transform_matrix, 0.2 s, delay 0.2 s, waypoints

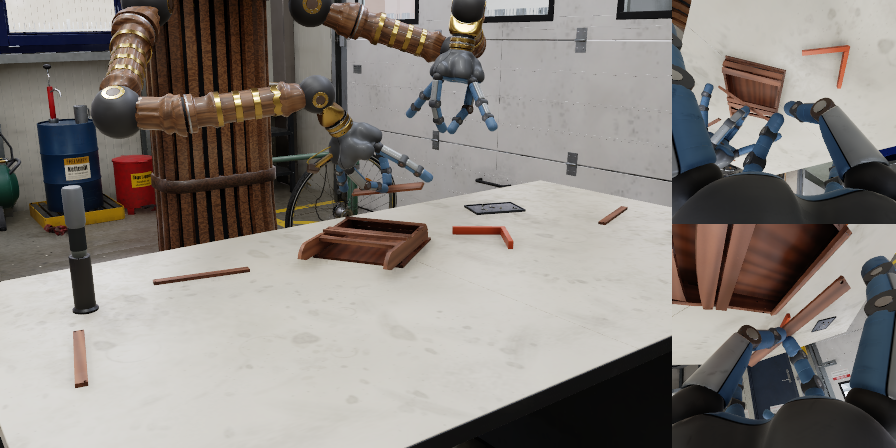R 600 116 915, 2 63 -77, -33 73 59, 0, tips 0 -9 178, 126 0 171, 0 10 178, -127 0 172. L 620 295 1037, -1 -20 -98, 0 98 -20, 7, tips 0 14 179, 146 0 157, 0 -13 179, -144 0 159. Base. Camera 1891 -872 1266, -80 53 -27, 55 83 -2
right matrix: -0.943 -0.333 0.021 0.600 -0.246 0.734 0.633 0.116 -0.226 0.592 -0.774 0.915; gripper: 0.000; thumb: 0.000 -0.009 0.178; index: 0.126 0.000 0.171; middle: 0.000 0.010 0.178; ring: -0.127 0.000 0.172
left matrix: -1.000 -0.001 -0.006 0.620 0.001 0.981 -0.195 0.295 0.006 -0.195 -0.981 1.037; gripper: 0.007; thumb: 0.000 0.014 0.179; index: 0.146 0.000 0.157; middle: 0.000 -0.013 0.179; ring: -0.144 0.000 0.159
base: 0.000 0.000 0.000

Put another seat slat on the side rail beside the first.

right matrix: -0.909 -0.416 0.023 0.603 -0.368 0.828 0.424 0.100 -0.195 0.377 -0.905 0.897; thumb: 0.000 -0.006 0.177; middle: 0.000 0.007 0.176
left matrix: -1.000 0.007 -0.004 0.625 0.007 1.000 -0.009 0.305 0.004 -0.009 -1.000 1.048; gripper: 0.008; ring: -0.147 0.000 0.158
